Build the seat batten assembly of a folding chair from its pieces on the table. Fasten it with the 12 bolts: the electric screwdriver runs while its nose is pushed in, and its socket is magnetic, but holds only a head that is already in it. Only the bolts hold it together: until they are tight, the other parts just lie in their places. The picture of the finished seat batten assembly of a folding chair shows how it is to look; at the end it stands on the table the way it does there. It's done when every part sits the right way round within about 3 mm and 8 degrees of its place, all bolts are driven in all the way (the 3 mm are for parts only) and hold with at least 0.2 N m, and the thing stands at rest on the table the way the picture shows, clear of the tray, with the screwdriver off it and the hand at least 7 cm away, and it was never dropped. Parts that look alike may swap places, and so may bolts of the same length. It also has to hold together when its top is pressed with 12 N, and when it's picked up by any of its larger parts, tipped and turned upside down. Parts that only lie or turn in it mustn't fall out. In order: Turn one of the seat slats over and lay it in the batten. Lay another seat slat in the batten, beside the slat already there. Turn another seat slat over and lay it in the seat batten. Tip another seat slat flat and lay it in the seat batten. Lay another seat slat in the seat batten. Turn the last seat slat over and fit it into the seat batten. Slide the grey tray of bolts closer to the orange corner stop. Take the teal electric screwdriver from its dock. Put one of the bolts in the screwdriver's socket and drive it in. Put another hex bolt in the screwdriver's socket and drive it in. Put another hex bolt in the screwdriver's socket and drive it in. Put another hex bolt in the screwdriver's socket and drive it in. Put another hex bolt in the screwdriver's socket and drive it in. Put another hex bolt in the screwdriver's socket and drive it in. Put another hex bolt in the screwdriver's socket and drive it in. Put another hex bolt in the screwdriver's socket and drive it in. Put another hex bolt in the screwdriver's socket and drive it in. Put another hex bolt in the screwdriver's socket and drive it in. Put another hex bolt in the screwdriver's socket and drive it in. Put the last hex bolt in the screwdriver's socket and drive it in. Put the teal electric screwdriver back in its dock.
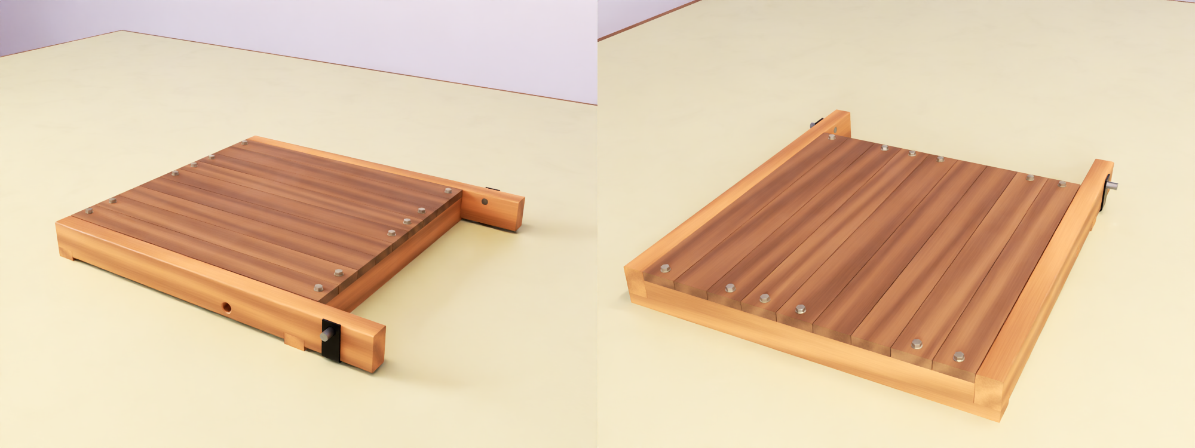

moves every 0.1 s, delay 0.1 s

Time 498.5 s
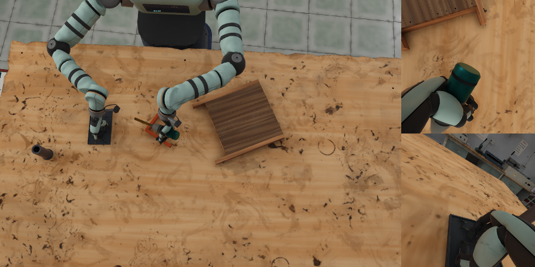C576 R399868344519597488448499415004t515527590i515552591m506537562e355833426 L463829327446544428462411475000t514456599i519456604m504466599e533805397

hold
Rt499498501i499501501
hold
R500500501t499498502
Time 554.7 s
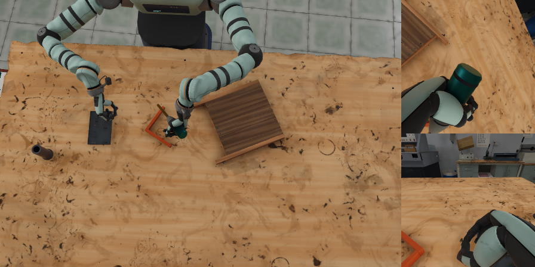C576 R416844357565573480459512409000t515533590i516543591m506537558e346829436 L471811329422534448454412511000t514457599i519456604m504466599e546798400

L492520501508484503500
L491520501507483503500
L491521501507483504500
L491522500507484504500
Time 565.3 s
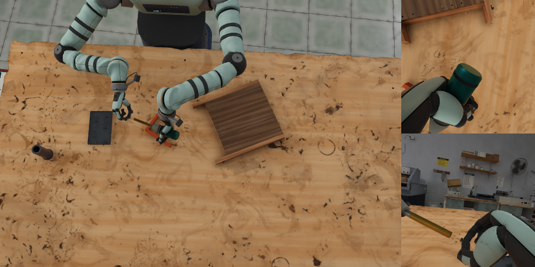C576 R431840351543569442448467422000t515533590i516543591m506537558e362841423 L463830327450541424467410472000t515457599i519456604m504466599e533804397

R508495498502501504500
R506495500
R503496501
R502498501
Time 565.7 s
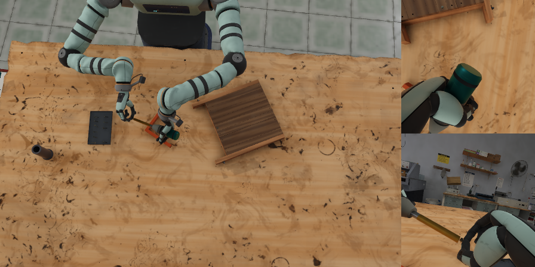C576 R434838350539572443448466422000t515533590i516543591m506537558e365840421 L463830327450541424468410472000t515457599i519456604m504466599e533804397

hold
R502499500
hold
R501499500i500498499
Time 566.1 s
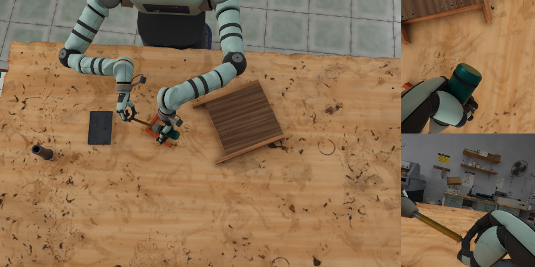C576 R435839350539572443448466421000t515533590i516543591m506537558e366840420 L463830327450541424468410472000t515457599i519456604m504466599e534804397

R500499501
R500499501
R501499500
R501499501
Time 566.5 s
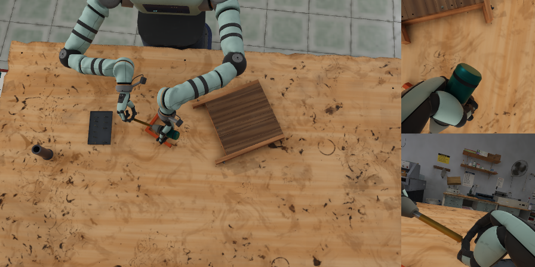C576 R434839350539572443448466422000t515533590i516542591m506537558e366841420 L463830327450541424467410472000t515457599i519456604m504466599e534804397

R501498501500501500500
R501498501502502503500
R501497502504502506500
R502496503505503509500
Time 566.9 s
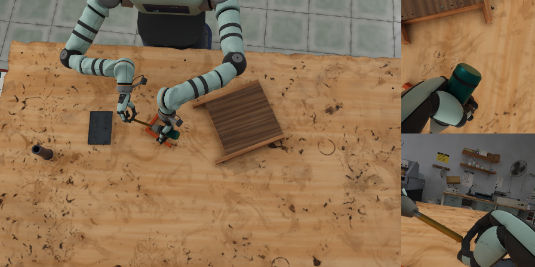C576 R434839350536575444448467422000t515533590i516543591m506537558e368840419 L463830327450541424467410472000t515457599i519456604m504466599e533804397

R502496502506504510500
R502495502506505510500
R502496502505504510500e514492489
R501496502505504509500
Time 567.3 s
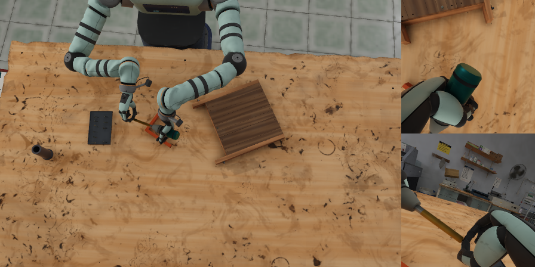C576 R434838350519584450448465422000t515533590i516543591m506537558e374837414 L463830327450541424467410472000t515457599i519456604m504466599e533804397

R501495502505504507500 Lm500501499
R502496501504503507500
R501496501504503507500
R502497502503502506500 Lm500500501
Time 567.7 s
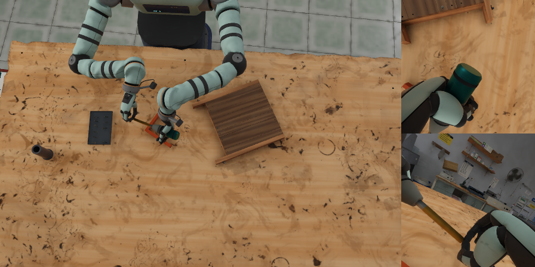C576 R434838351508589455448465422000t515533590i516543591m506537558e380836411 L463830327450541424468410472000t515457599i519456604m504466599e534804397

R502497502502502505500 L500498502
hold
R501497502501500501500 Lm500501499
hold
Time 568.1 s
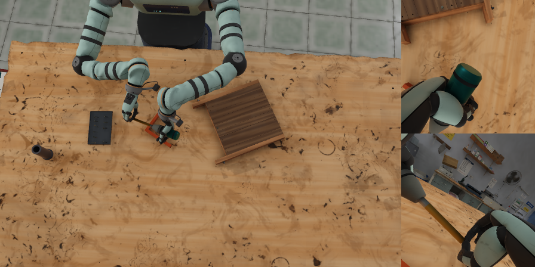C576 R434837351502590457448465422000t514533590i516543592m506537558e382836410 L463830327449541424468410472000t515457599i519456604m504466600e534804397

R500498502499500499500
R499499502497498495500 L500498502500500500500m500499500
R497501503495497491500
R494502505494496490500
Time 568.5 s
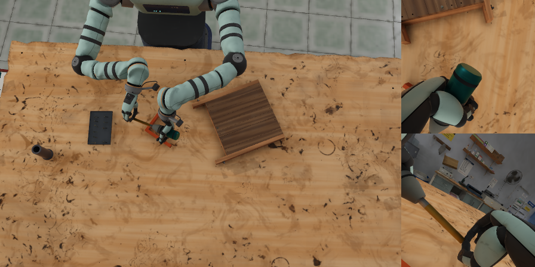C576 R434838351508589455448465422000t515533590i516543592m506537558e379837411 L463830327449541424468409472000t515457599i519456604m504466599e534805397

R491501506494496491500
R490500506495497492500 Lm500501500
R491500505497497494500
R495499504t500502499
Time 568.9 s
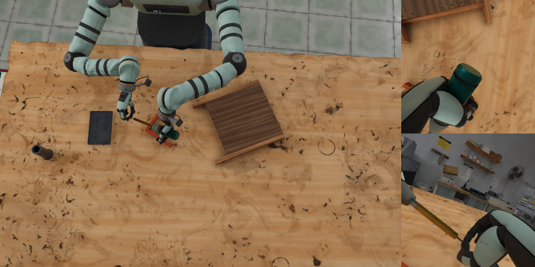C576 R431839352522583449448466422000t515533591i516542591m506537558e369839417 L463830327449541424468409472000t515457599i519456604m504466599e534805397

R499499502 Lm500499500
hold
hold
Lm500501500
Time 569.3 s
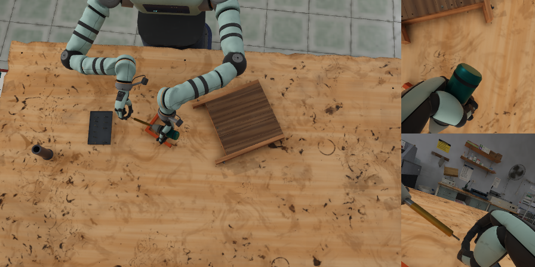C576 R430839353523583449448466422000t515533590i516542591m506537558e369839418 L463831327449541424468410472000t515457599i520456604m504465599e534805397

R501498502499500500500
Lm500500501
Lm500499501
R500498501
Lm500500499
hold
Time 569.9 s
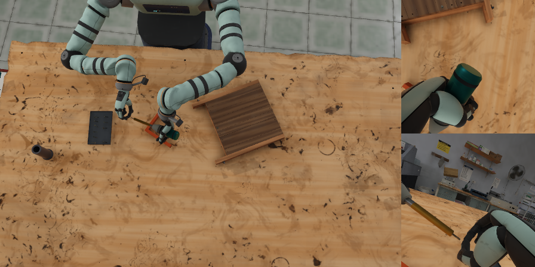C576 R430839353523582448448466422000t515533590i516542591m506537558e368839418 L463830327449541424468410472000t515457599i520456604m504465599e534805397

hold
Lm500499501
hold
hold
Lm500501500
hold
hold
Lm500499501
hold
hold
Lm500501500
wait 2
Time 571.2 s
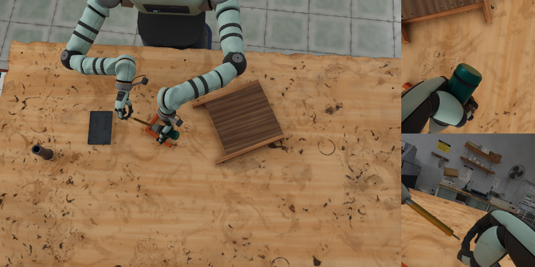C576 R430839353523582448448466422000t515533590i516542591m506537558e368839418 L463830327449541424468410472000t515457599i520456604m504465599e534805397

Lm500499500
hold
hold
hold
Lm500501500
hold
hold
Lm500499501
hold
hold
Lm500500499
hold
Lt510486492
Lm500500501
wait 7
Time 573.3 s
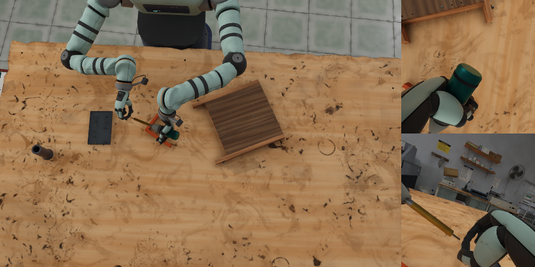C576 R430839353523582448448466422000t515533590i516542591m506537558e368839418 L463830327449541424468410472000t515457599i519456604m504465600e534805397

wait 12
Lm500500499
hold
Li496518491
Lm500500501
hold
Li496518490
hold
Lm500501499
hold
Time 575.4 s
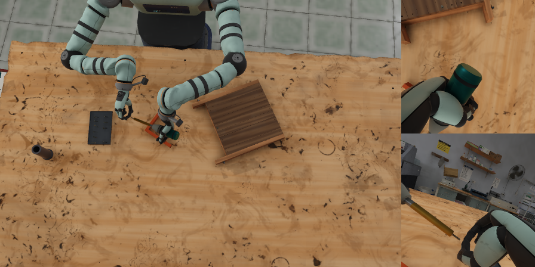C576 R430839353523582448448466422000t515533590i516542591m506537558e368839418 L463830327449541424468410472000t515457599i519456604m504466600e534805397

Lm500499500
Lt510485491m500498502
hold
Lm500500501
Lm500501499
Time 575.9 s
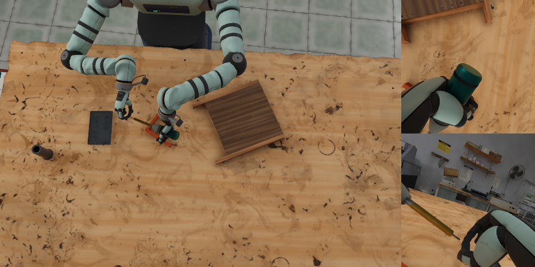C576 R430839353523582448448466422000t515533590i516542591m506537558e368839418 L463830327449541424468410472000t515457599i519456604m504466599e534805397

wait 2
Lm500499501
R499498502 L502497501m500498501
R495500504 L506496499m500499501
R491502506501500500500e489498507 L511495497500502500500m500501500
R484504507502499501500 L516495496498505500500
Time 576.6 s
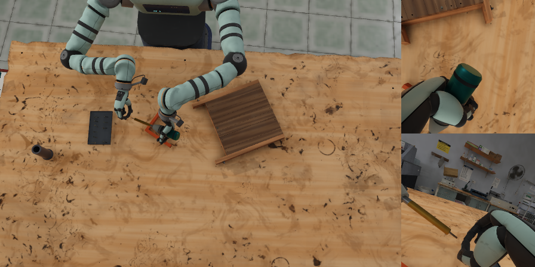C576 R428840353523582448448466422000t515533590i516542591m506537558e366839419 L465830327449541424468409473000t515457599i519456604m504465600e535804397

R479507506503498502500i500499500 L520494495496507499500
R475509504506496504500t500500499i500502500m500500501 L524493494493510499500m500499501
R474511502509495506500t499497500i499506501m500500502 L525493495492513499500e525512505
R475513498512494507500t500495501i499508501 L525494496491515499500
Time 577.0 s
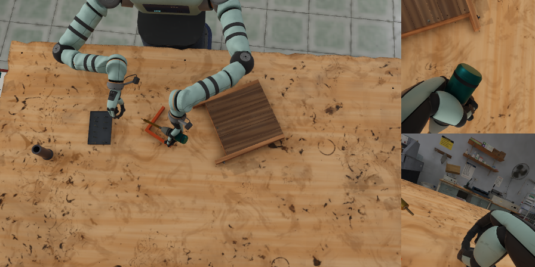C576 R418844355522587455453469417000t515533590i516543591m506537559e356836426 L474828324440536429464408485000t515457599i519456604m504466600e545807399

R477514495513493508500t500496501m500500502 L525494495491516499500m500500499
R478513494513492509500m500500502 L525493496491516499500
R478514493513492509500t500499500 L524494497490516499500
R478514493513492508500 L524494496490516499500i496519491m500500501
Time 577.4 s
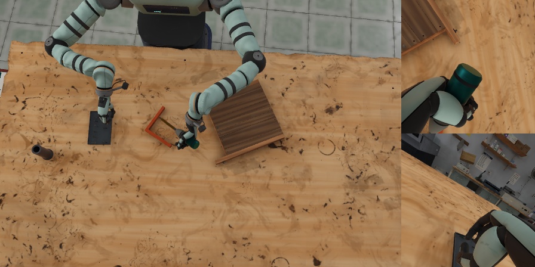C576 R407852353514596476466482408002t515529591i515550592m506537561e352832429 L484826321424528441461408507000t515457599i519456604m504465599e557811403

R479513494513493508500 L524494496490516499500
R482511495511494507500 L524494496490516499500i496519490
R486508497508495506500 L524495496491516498500t510484491m500501500
R491504498506496504500 L523494496491516498500
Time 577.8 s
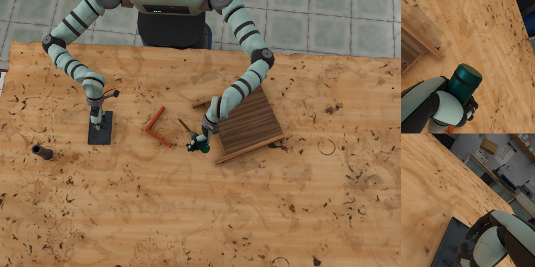C576 R398858351505600495478496403002t515529591i515550592m506537562e352830429 L494824319412521458464412531000t515457599i520456604m504466600e563813406

R495501499503498502500 L522493496490516499500
R498500501 L522494496490516499500m500499501
L523494496490516499500
L522494496490516499500
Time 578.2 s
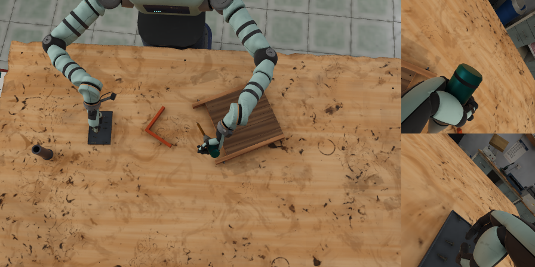C576 R396859351502600499480500402002t515529591i515550592m506537562e352830429 L504823317404518478473418551000t515457599i520456604m504466600e565815407

L520495496490515498500m500501499
L519498496491514498500
L517501497492512498500
L511505499494509499500m500498502
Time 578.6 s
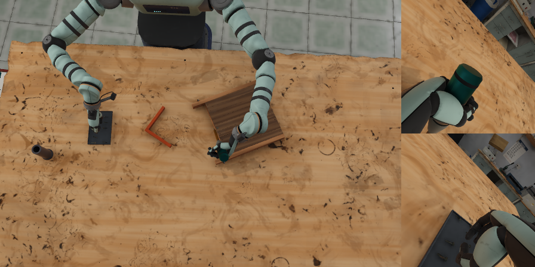C576 R396859351502600499480499402002t515529591i515550592m506537562e352830429 L513822315402518498485427567000t515457599i520456604m505466599e561814405

L506508500496506499500
L502509502m500499501
L500507503m500501499
L500504503
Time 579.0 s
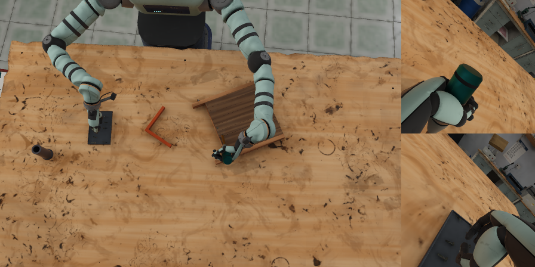C576 R396859351502600499480499402002t515529591i515550592m506537562e352830429 L516826315402518504490430571000t515457599i520456604m504465600e559816404

hold
L499499502m500498501
hold
Lm500499501
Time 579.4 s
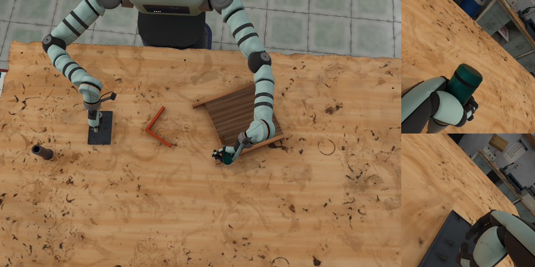C576 R396859351502600499480499402002t515529591i515550592m506537562e352830429 L516828314402518504490430571000t515457599i520456604m505465600e559816404

Lm500501500
Lm500502499
Lm500501500
Lm500499501
hold
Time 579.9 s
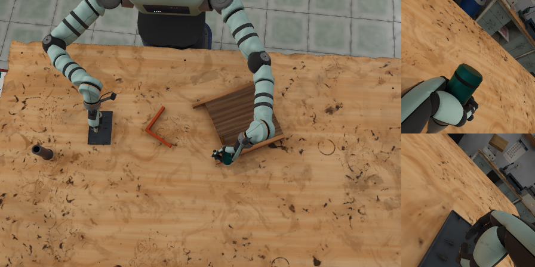C576 R396859351502600499480499402002t515529591i515550592m506537562e352830429 L516828314402518504490430571000t515457599i520456604m504465600e559816404

hold
Lm500501499
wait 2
Lm500498502
hold
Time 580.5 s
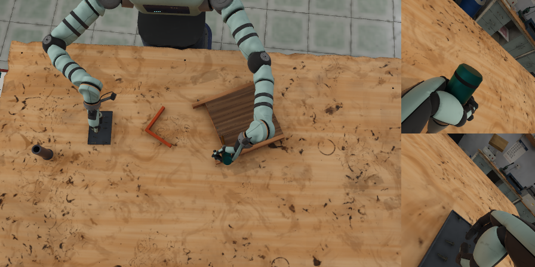C576 R396859351502600499480499402002t515529591i515550592m506537562e352830429 L516828314402518504490430571000t515457599i520456604m505466600e559816404

Lm500499501
Lm500501499
Lm500502499
Lm500501500
Lm500498501
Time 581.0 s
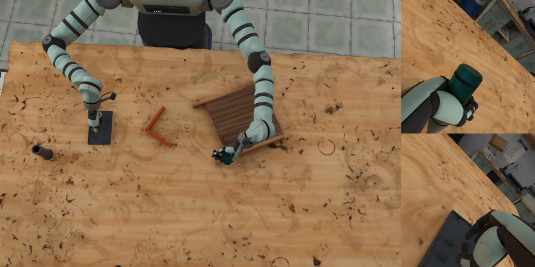C576 R396859351502600499480499402002t515529591i515550592m506537562e352830429 L516828314402518504490430571000t515457599i520456604m505466600e559816404

hold
Lm500499501
Lm500501500
Lm500502499
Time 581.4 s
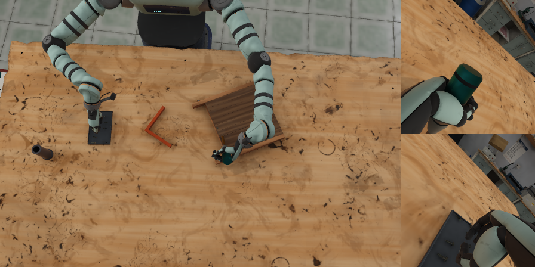C576 R396859351502600499480499402002t515529591i515550592m506537562e352830429 L516828314402518504490430571000t515457599i520456604m504465600e559816404

Lm500501499
Lm500499501
Lm500498502
Lm500498501
Lm500501499
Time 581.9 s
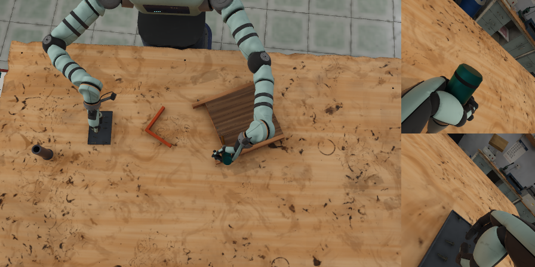C576 R396859351502600499480499402002t515529591i515550592m506537562e352830429 L516828314402518504490430571000t515457599i520456604m504465600e559816404

hold
hold
Lm500498502
hold
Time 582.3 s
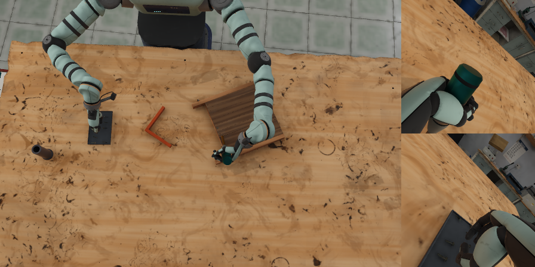C576 R396859351502600499480499402002t515529591i515550592m506537562e352830429 L516828314402518504490430571000t515457599i520456604m505466600e559816404

Lm500499501
Lm500501499
Lm500502499
Lm500501500
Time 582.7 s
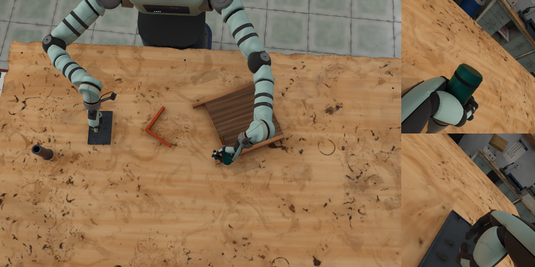C576 R396859351502600499480499402002t515529591i515550592m506537562e352830429 L516828314402518504490430571000t515457599i520456604m505466600e559816404

Lm500498501
hold
Lt509484491m500499501
Lm500501500
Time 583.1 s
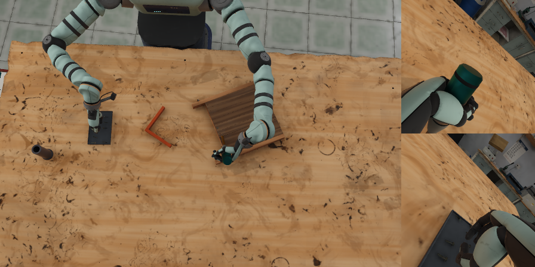C576 R396859351502600499480499402002t515529591i515550592m506537562e352830429 L516828314402518504490430571000t515457599i520456604m504465600e559816404

Lm500502499
Lm500501499
Lm500499501
R502501501500499500500 L499498504m500498502
R504506499500498500500 L497500504m500498501
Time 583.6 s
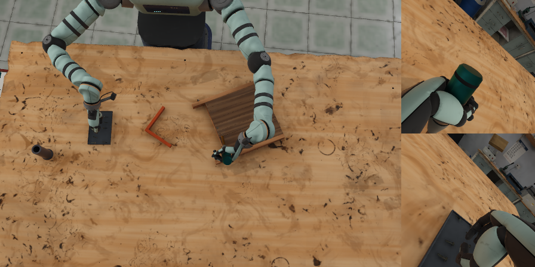C576 R396859351502600499481499402002t515529591i515550592m506537562e352830429 L516828315402518504490430571000t515457599i520456604m505466600e559816404

R506511498500497500500 L496502504m500501499
R506514499500497500500 L496503504
R505513500500497500500 L496502505
R503509500 L498501506m500498502
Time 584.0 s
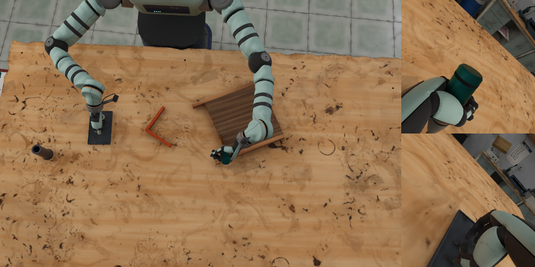C576 R399865349502600500485500401002t515529591i515550592m506537562e354834428 L514830315402518504490430571000t515457599i520456604m505466599e560818405

R501506500 L500501506
R500503501 L500500505m500499501
Rt500505500i501495500 L499499504m500501499
L500500503m500502499
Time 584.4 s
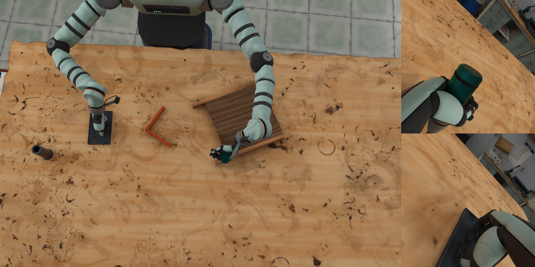C576 R399868349502600499486500401001t515530591i515549592m506537562e354835428 L514831317402518504490430571000t515457599i520456604m505465600e562819406

R500500501t500505500i500495500 L500500503m500501500
Rt500504500i500496500 Lm500498501
Rt500499500i499500500
R500499501t500500499i500499499m500500499 Lm500499501
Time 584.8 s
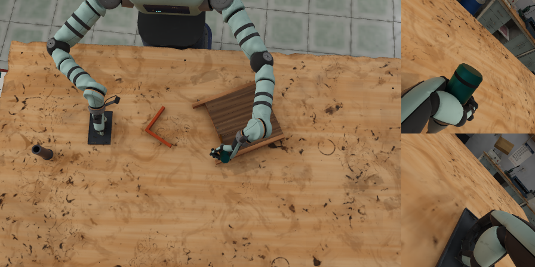C576 R399868349502600499486500401000t515534591i516545592m506537562e354835428 L514831317402519504490430571000t515457599i520455604m505465600e562819406

Rm500500498 L499499502500500500500m500501500
R501498502t500502499i500498500m500500497 Lm500502499
Lm500501499
Lm500499501
